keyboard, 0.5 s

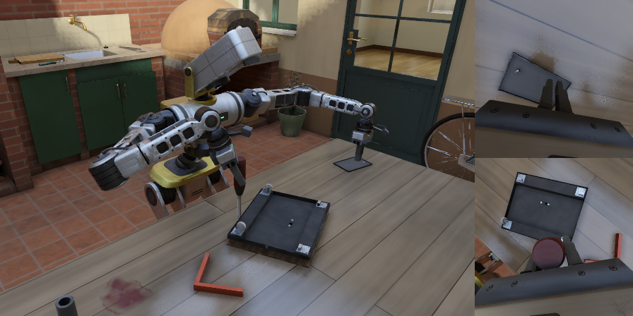R 14 529 977, 44 89 6, 10 2 -99, 35. L 529 695 1471, -8 99 -11, -65 -14 -75, 7. Base. Camera 748, 0 43 90, 100 -1 0

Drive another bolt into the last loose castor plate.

R> a2 f14 s1 x10 L> d41 f9 w41 i6 q15 l3
